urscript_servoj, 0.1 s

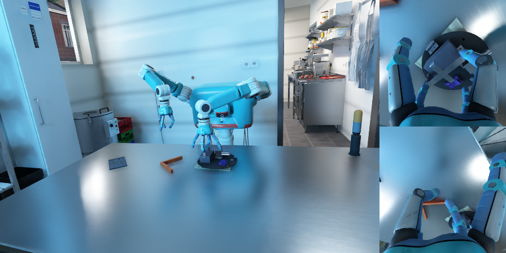R joints 132 70 -125 115 -61 65 141, 419 -271 170, 0 0 -100, 0 100 0, 18, tips 0 -16 123, 96 0 109, 0 16 124, -92 0 112. L joints 107 16 -98 56 -65 76 -127, 539 -5 87, -1 -1 -100, -100 5 1, 84, tips 0 50 123, 75 0 122, 0 -48 123, -75 0 122. Torso joints 332. Base. Camera 1599 291 483, -91 -32 -24, -31 95 -9
servoj([2.3015, 1.2278, -2.1810, 2.0104, -1.0610, 1.1302, 2.4648]) # right
rq_move(219) # right
set_thumb([0.000, -0.016, 0.123]) # right
set_index([0.096, 0.000, 0.109]) # right
set_middle([0.000, 0.016, 0.124]) # right
set_ring([-0.092, 0.000, 0.112]) # right
servoj([1.8651, 0.2807, -1.7179, 0.9732, -1.1266, 1.3230, -2.2162]) # left
rq_move(85) # left
set_thumb([0.000, 0.050, 0.123]) # left
set_index([0.075, 0.000, 0.122]) # left
set_middle([0.000, -0.048, 0.123]) # left
set_ring([-0.075, 0.000, 0.122]) # left
set_torso([0.332])
set_base([0.000, 0.000, 0.0000])

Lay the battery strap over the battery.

set_middle([0.000, 0.015, 0.123]) # right
set_ring([-0.096, 0.000, 0.108]) # right
servoj([1.8594, 0.2788, -1.7200, 0.9730, -1.1298, 1.3180, -2.2155]) # left
rq_move(114) # left
set_thumb([0.000, 0.039, 0.122]) # left
set_index([0.076, 0.000, 0.121]) # left
set_middle([0.000, -0.033, 0.121]) # left
set_base([0.000, 0.000, 0.0001])
